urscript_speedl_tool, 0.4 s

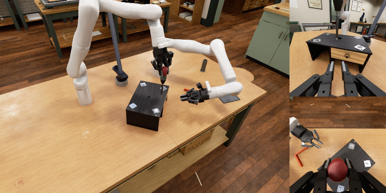R 121 581 876, 23 92 -33, -83 1 -55, 36. L 273 782 878, -96 28 3, 1 -5 100, 18. Camera 932, 1 66 75, 100 -2 0

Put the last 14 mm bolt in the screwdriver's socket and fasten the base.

speedl(in_tool([-0.027, 0.205, -0.027, 0.00, 0.00, 0.00]), a=5) # right
rq_move(178) # right
speedl(in_tool([0.019, 0.049, -0.220, 0.25, -1.01, -0.73]), a=5) # left
rq_move(192) # left
